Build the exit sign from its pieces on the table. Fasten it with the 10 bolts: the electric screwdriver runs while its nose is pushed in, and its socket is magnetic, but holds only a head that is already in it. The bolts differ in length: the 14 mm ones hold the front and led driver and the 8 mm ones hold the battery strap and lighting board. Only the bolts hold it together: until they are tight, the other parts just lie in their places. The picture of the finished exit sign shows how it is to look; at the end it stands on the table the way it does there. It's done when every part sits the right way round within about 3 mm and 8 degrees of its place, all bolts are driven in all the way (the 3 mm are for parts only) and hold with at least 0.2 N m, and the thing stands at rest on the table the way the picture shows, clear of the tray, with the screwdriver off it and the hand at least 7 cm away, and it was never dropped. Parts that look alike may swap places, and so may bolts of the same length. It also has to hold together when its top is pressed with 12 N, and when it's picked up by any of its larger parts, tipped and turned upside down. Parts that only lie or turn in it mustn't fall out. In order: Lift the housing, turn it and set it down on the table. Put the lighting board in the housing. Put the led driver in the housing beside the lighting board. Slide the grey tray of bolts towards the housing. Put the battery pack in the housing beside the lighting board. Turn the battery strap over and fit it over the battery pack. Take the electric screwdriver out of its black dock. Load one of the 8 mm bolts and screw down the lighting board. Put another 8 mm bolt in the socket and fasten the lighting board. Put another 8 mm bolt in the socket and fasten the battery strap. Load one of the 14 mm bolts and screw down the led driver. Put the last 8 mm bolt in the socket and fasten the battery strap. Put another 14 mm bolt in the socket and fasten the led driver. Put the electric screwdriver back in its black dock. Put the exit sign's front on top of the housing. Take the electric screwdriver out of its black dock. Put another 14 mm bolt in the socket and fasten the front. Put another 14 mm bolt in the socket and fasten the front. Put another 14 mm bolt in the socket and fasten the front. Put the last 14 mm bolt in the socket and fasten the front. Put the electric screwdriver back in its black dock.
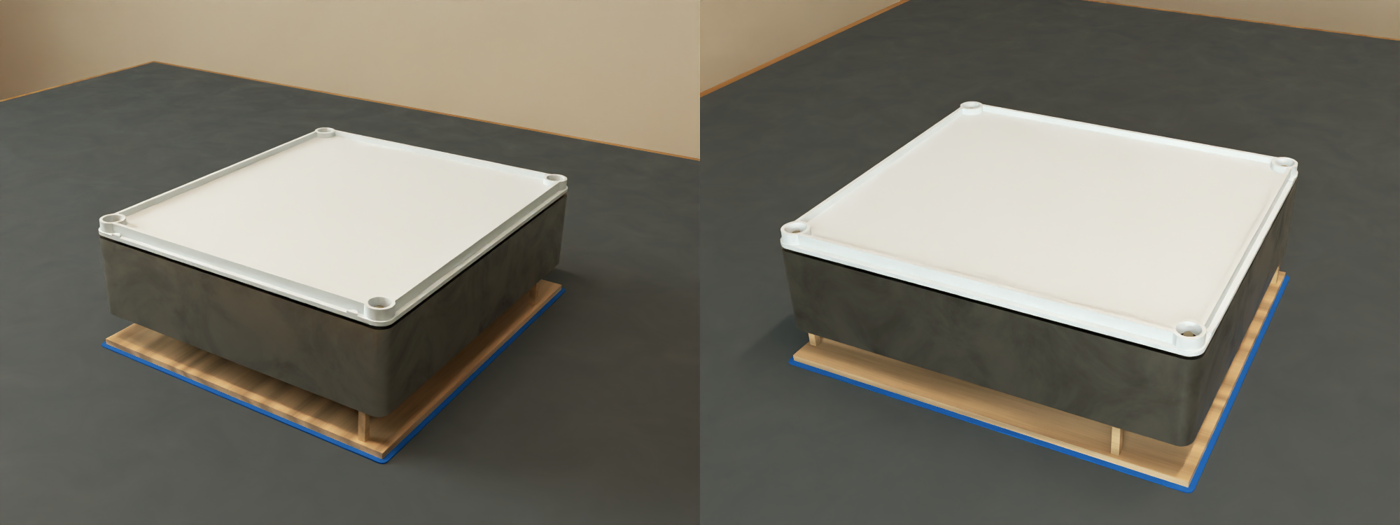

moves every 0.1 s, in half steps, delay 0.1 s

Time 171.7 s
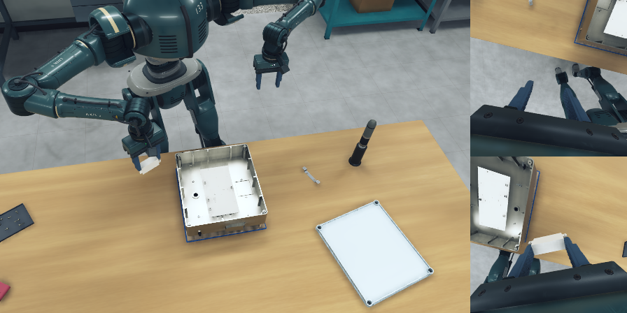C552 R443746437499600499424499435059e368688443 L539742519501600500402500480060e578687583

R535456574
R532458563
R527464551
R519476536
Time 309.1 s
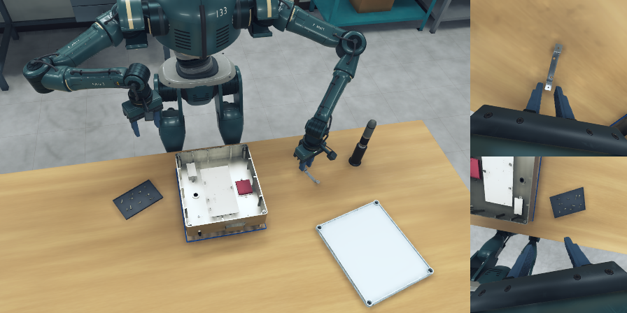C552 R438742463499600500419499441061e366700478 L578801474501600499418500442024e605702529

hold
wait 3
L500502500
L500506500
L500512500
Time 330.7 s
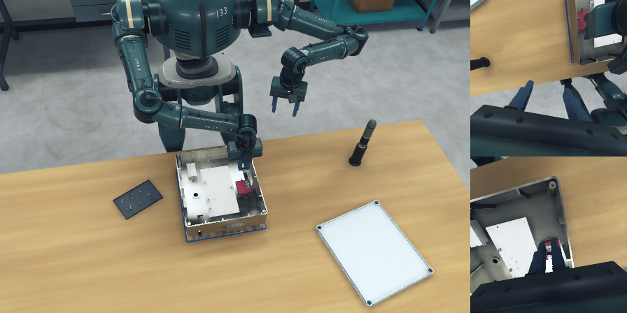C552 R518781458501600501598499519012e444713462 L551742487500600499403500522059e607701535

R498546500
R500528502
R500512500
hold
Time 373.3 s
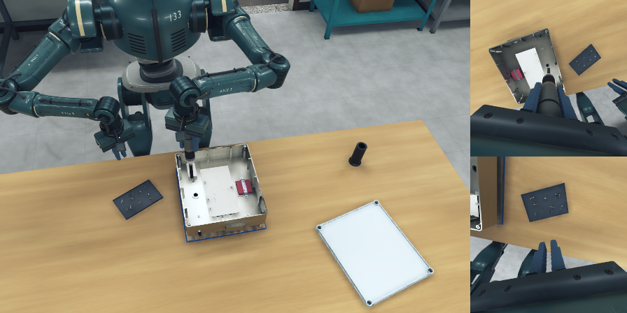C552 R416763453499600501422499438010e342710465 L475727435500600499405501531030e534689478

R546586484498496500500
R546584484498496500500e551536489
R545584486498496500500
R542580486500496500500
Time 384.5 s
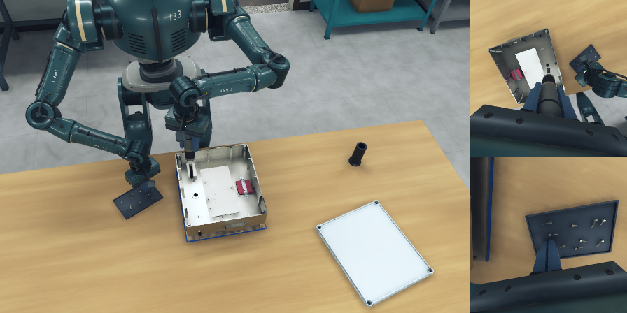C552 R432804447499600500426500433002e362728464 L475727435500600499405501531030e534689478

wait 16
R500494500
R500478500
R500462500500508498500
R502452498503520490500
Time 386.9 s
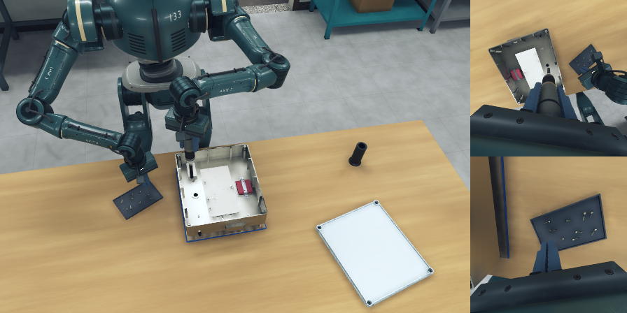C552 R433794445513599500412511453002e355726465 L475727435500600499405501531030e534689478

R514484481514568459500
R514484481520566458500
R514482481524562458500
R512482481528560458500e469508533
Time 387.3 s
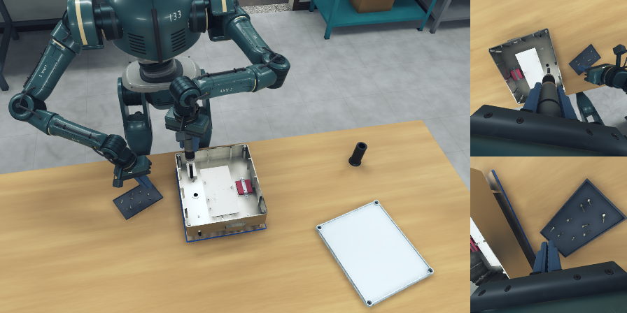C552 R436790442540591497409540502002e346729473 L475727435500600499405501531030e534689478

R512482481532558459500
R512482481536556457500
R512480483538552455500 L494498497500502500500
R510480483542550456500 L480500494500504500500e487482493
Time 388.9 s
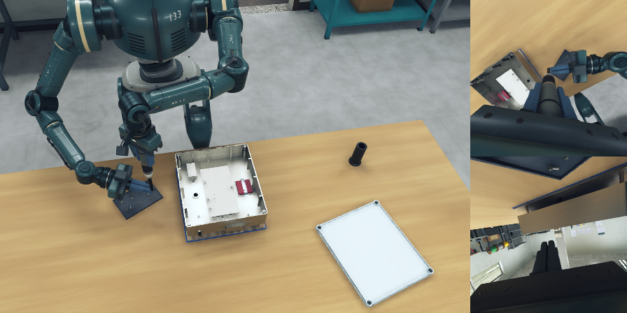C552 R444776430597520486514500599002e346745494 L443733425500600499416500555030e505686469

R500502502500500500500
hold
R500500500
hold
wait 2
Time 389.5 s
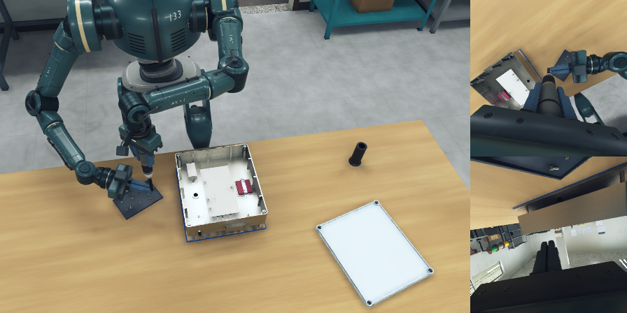C552 R444776429597519486515499599002e346746494 L443733425500600499416500555030e505686469

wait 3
L500498504
L499500512
L500502516
L500504516
L499504512
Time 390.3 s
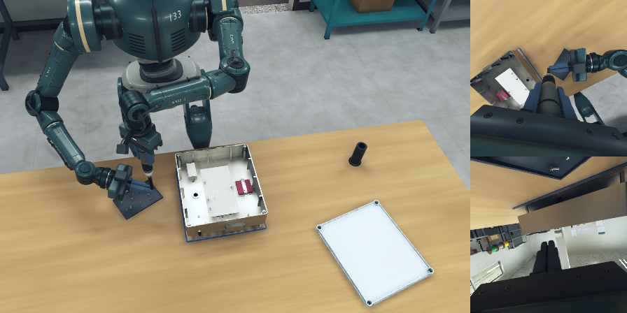C552 R444776429597519486515499599002e346746494 L443733427500600499416500555030e506687470

L499502506
hold
hold
hold
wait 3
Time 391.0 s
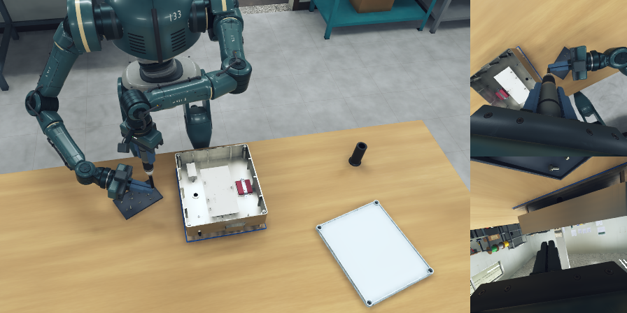C552 R444776429597519486515499599002e346746494 L443734429500600499416500555030e507687470

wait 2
L498502500
L498506500500498500500
L498506500500470500500
L500502500498432500500
L500500500498410500500
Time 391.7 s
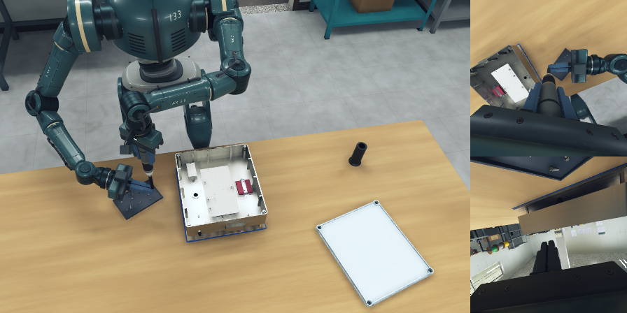C552 R444776429597519486515499599002e346746494 L443735428500600499409500541030e506688470

L500498498500406500500
L500498498500406500500e498500500
L498498500498406500500
L500498500498404500500
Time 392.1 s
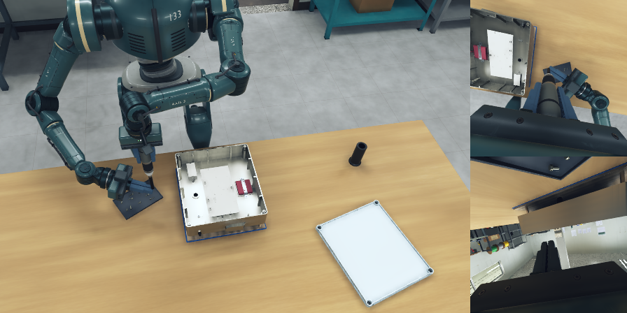C552 R444776429597519486515499599001e346745494 L444735428501600499403500474030e506689470

L500498500498404500500e500500500
L500498498498404500500
L500498498498408500500
R500500502 L500498500498436500500
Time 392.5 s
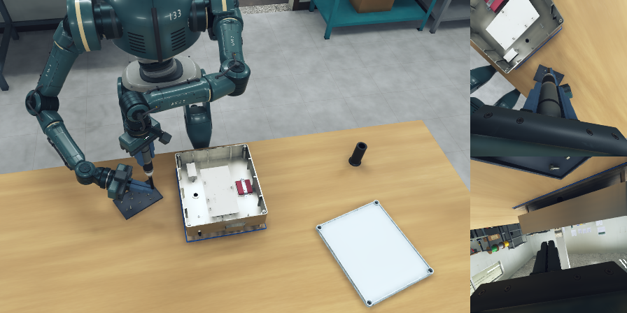C552 R444776429597519486515499599001e346745494 L444735429501600499443500418030e506689470

hold
L500498500498494500500
L500498498
hold
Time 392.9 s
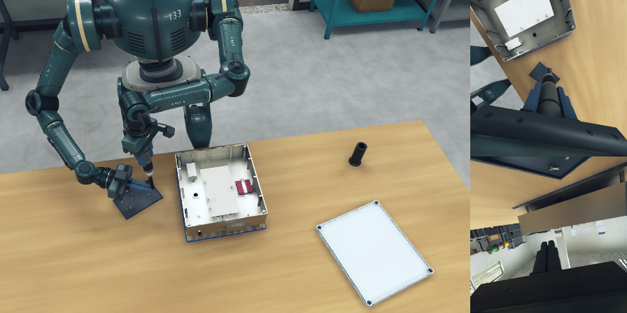C552 R444776430597519486515499599002e346745494 L444735429501600499460500408030e506690470

hold
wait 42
R500500500500500500515
R500500500500500500508
hold
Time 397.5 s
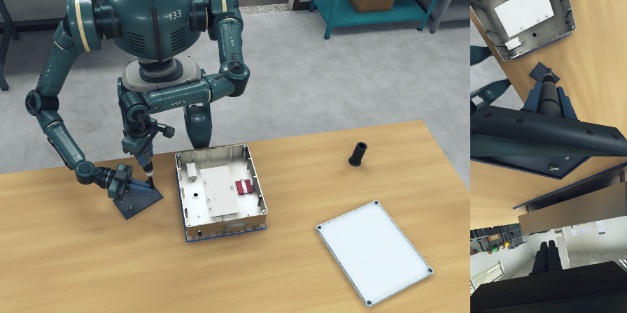C552 R444776430597519486515499599008e346745494 L444735429501600499460500408030e505690470

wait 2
L500498502502500500500
R492498501 L502492504502502500500
R473494506498500502500 L507480507500508500500
R465494507487496507500 L522476518500524500500e534486503
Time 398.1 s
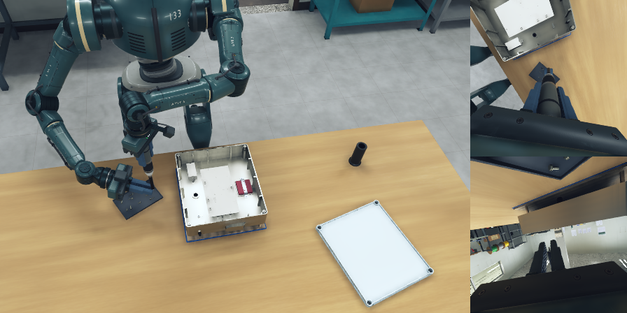C552 R443776430597519486515499599010e346745495 L444735429501600499460500408030e506690470

R473500508464488517500e472484499 L547488539500548500500
R485506509443480527500 L569502555500566500500
R493508509433476532500 L579504562502574500500
R497516512431474534500 L578510566502576500500
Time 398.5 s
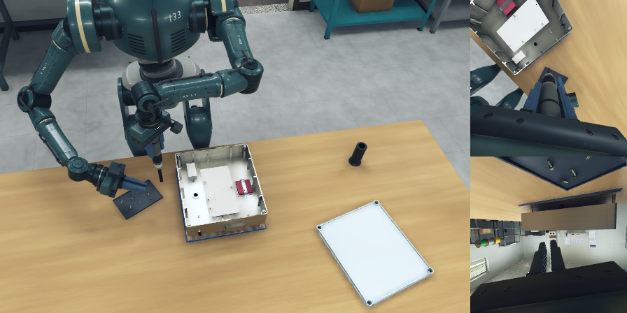C552 R438776431596525487508518598010e340742495 L451732434501600498439499421030e518688472

R495514510431470534500 L574506563502576500500
R493514511433466534500 L576506563502576500500
R493512511435464534500 L580506566502578500500
R495512512437460534500 L580508566500578498500
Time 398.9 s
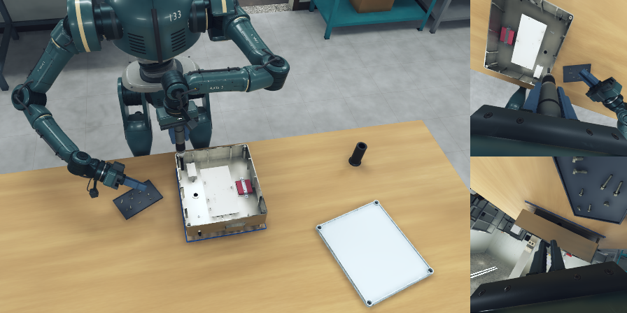C552 R436779433589545489475566571010e337738493 L469734449500600498404499471030e537691480

R497512512437458532500 L578512564500576498500
R495512512439454532500 L565522552502564500500
R495512510443452533500 L541540534502540500500
R493512507445450531500 L517552516500518500500
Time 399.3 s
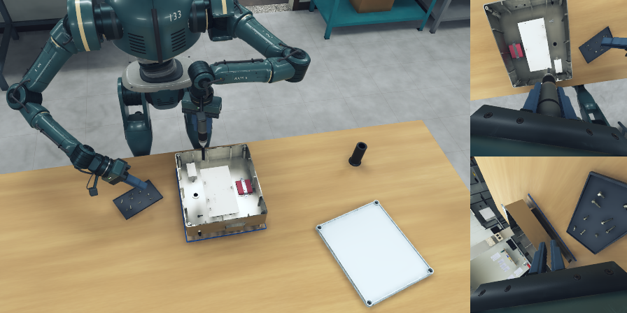C552 R435781435580559490446579530010e336735490 L483736460500600498402500519030e553694492

R493512509447446531500 L504554504500506498500
R493512511449442531500 L500548502
R493512511453440532500 L500540500
R493512511455440530500 L500526500
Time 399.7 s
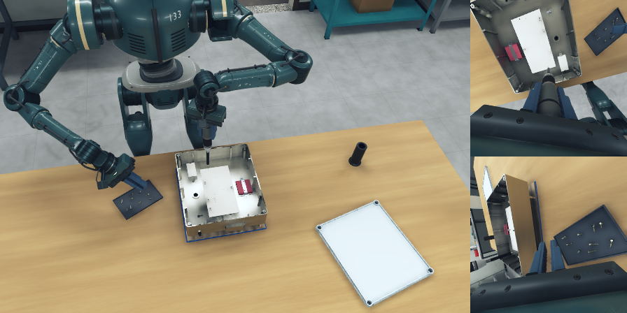C552 R434783436568573492428564474010e337732485 L486747463500600498405501532030e555699495

R493510511457438530500 L500510500
R493510513459434528500e511482471
R493510513463432529500
R491510511467430529500
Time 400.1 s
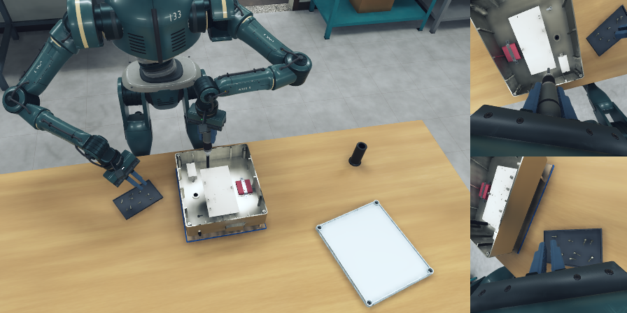C552 R432786439552585494445528422010e339729480 L486752463500600498405501532030e555701496

R493508511469428529500
R493508509471428527500
R493508511475426526500
R493510511479424526500
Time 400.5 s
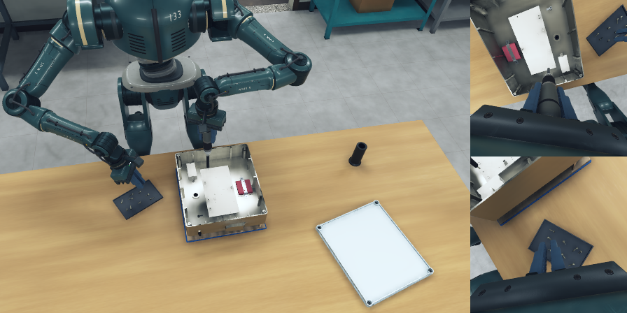C552 R431788441535593495490499401010e343727474 L486752464500600499405501532030e555701496

R493508511483424527500
R493508511485424527500
R491508511490422525500
R491510511492422525500
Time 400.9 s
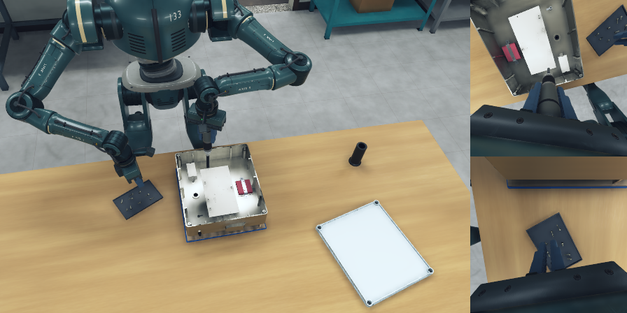C552 R430789444518598498545490412010e348724468 L486752464500600499405501532030e555701496

R491510509494424524500
R493520507496438520500
R496536504499464512500
R498538502500484504500
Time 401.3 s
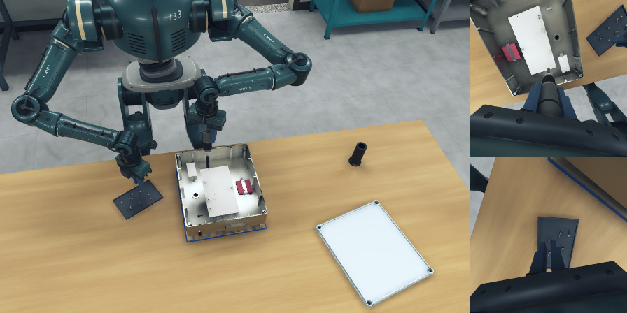C552 R428792446502600499585498448010e355722463 L486752464500600499405501532030e555701496

R498522500
R500504500500500500500
hold
hold
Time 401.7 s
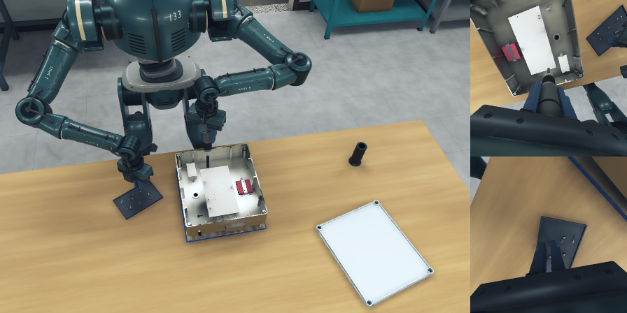C552 R428798447500600499589499454010e356724463 L486752464500600499405500532030e555701496

R500500500
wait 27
L500502500
L500508500e502496502
L502510502
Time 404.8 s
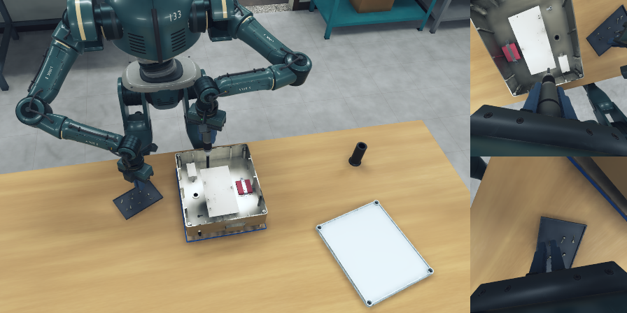C552 R428797447500600499589499454010e356724463 L486752464500600499405500532030e555701496

L502508502
L500506500
L500504500
L500502500
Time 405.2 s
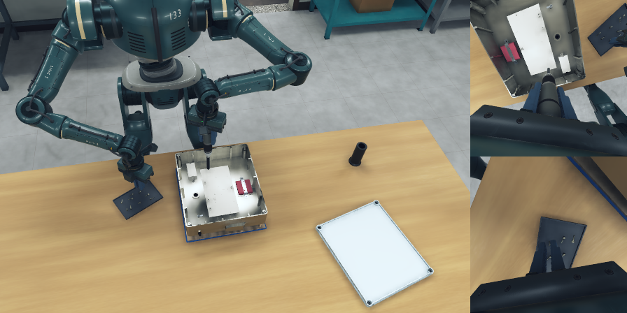C552 R428798447500600499589499454010e357724463 L487754464500600499405500532030e555701496

hold
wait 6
L500500500
L500502500
L500504500
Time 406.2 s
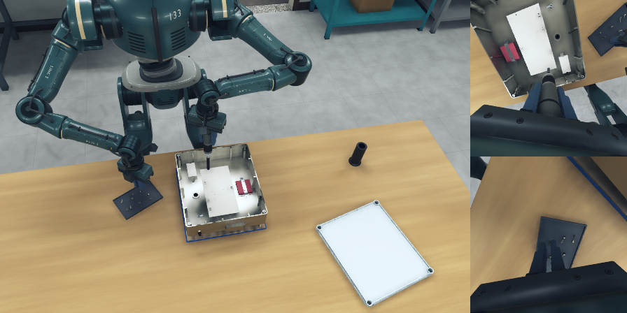C552 R428797447500600499589499454010e357723463 L487755464500600499405500532030e555702496

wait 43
L500502500
L500504500
L500506500
L500508500
hold
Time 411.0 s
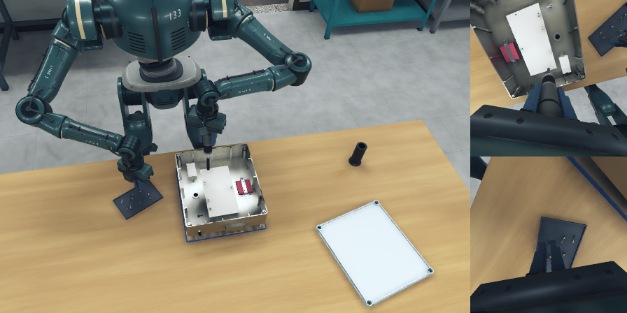C552 R428797447500600499589499454010e357723463 L487755464500600498405501532030e555702496

L500508500
hold
hold
L500508500
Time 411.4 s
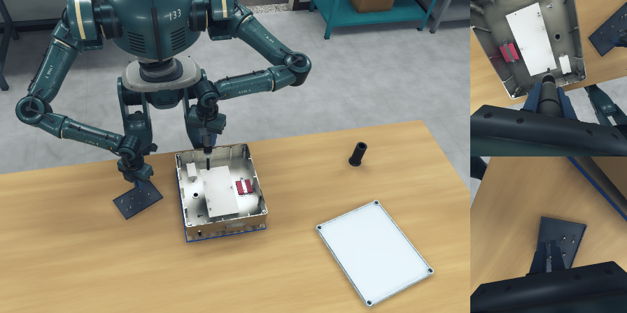C552 R428797447500600499589499454010e357723463 L487756464500600498405501532030e555702496

hold
L500508500
hold
L500508500
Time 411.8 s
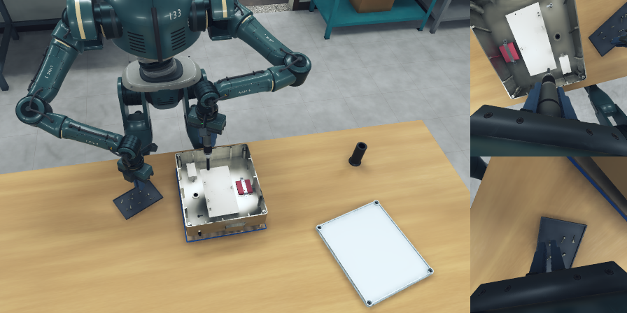C552 R428797447500600499589499454010e357724463 L487756464500600498405501532030e555702496

hold
L500508500
hold
L500508500
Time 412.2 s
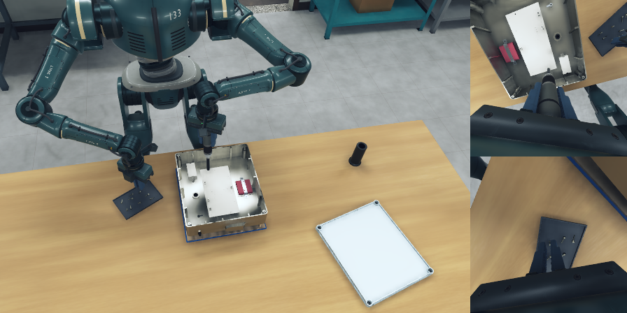C552 R428797447500600499589499454010e357724463 L487756464500600498405501532030e555702496

hold
L500508500
hold
L500508500
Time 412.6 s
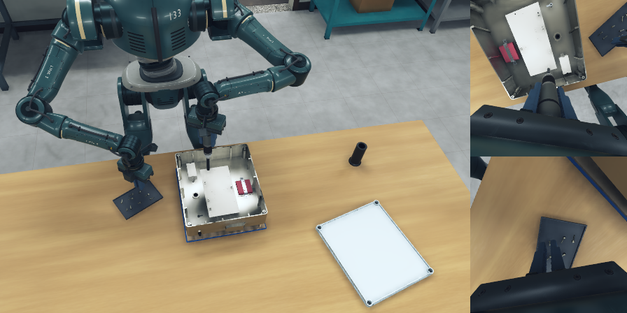C552 R428797447500600499589499454010e357724463 L486757464500600498405501532030e555702496

hold
L502508500
hold
L500508500
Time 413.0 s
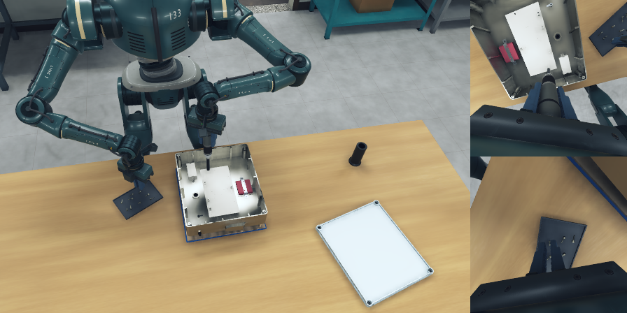C552 R428797447500600499589499454010e357723463 L487757464500600498405501532030e555703496

L500508500
hold
L500508500
hold
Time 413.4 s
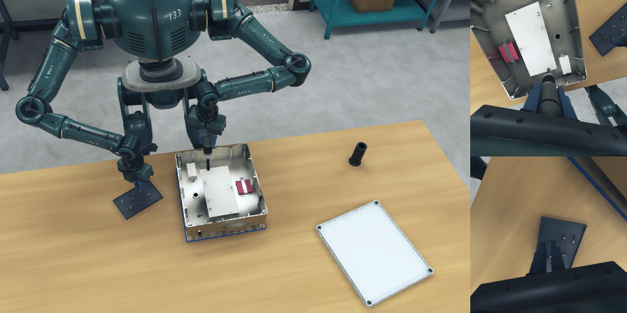C552 R428797447500600499589499454010e357723463 L487757464500600499405501531030e555703496

L500508502
hold
hold
hold
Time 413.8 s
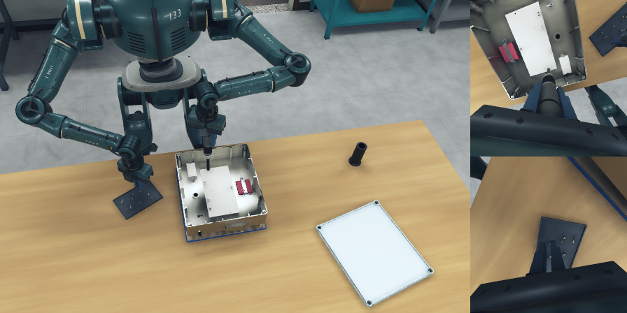C552 R428797447500600499589499454010e357723463 L486757464500600498405501532030e555703496

hold
hold
hold
hold
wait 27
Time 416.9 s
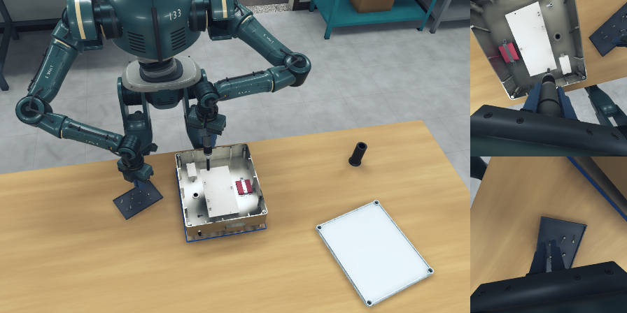C552 R428797447500600499589499454010e357723463 L486757464500600498405501532030e555703496

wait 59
R502510500 L500500500
R502522500500502500500 L500486500
R502526500 L500462500
R502524500500502500500 L500436500
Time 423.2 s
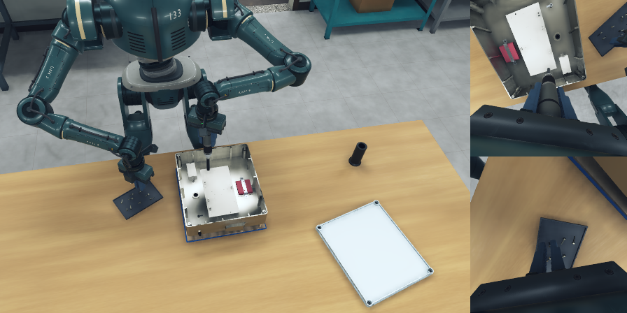C552 R428799447500600499589499453010e357724464 L487756464500600498405501532030e555702496

R502518500500502500500 L498416498
R500514500 L497410492
R500508500 L487424469
L473448441
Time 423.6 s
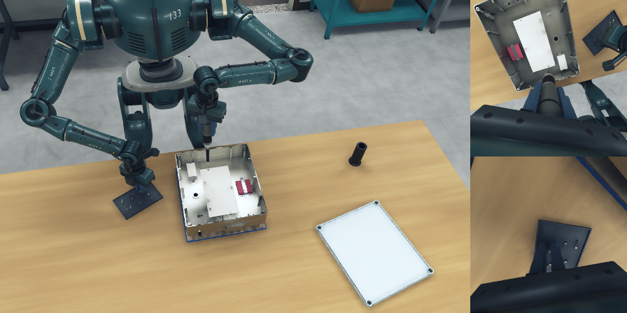C552 R428804447500600499588500452010e358726464 L486740463500600498405500532030e555695494

L465470420
L464480412500500502500
L466484416e446482459
L469486425
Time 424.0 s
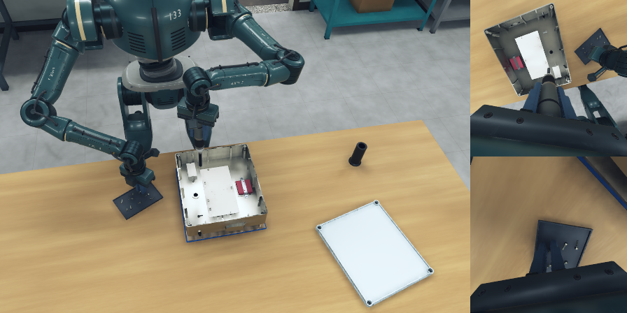C552 R428804447500600499588500452010e358726464 L480732448500600499405500532030e545691485

L475492441
L486498460
L494498477500500500500
hold
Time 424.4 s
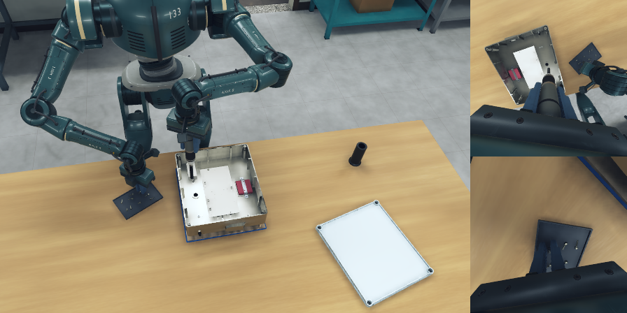C552 R428804447500600499588500452010e359726464 L475731435499600499405500531030e536689479

hold
hold
L500498500
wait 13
R500502502500500500491
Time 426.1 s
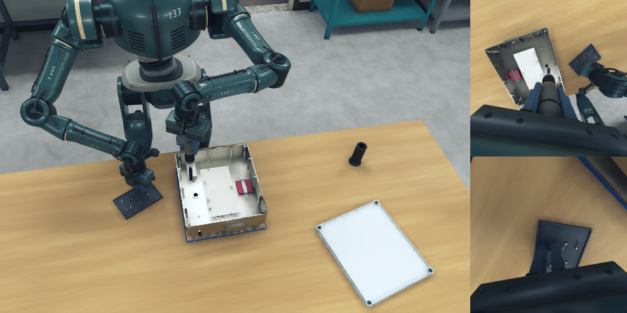C552 R428804447500600499588500452010e359726464 L474730434499600499405499532030e535689478

hold
hold
R500502500
hold
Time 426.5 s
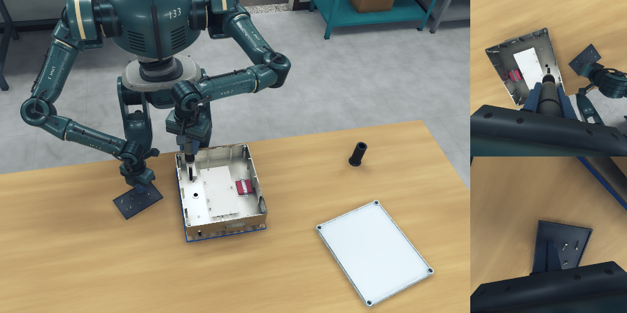C552 R429804447500600499588499452002e359726465 L474730434499600499405499532030e535689478

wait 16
R500500500
R500490500
R502472498
R507456491491496493500
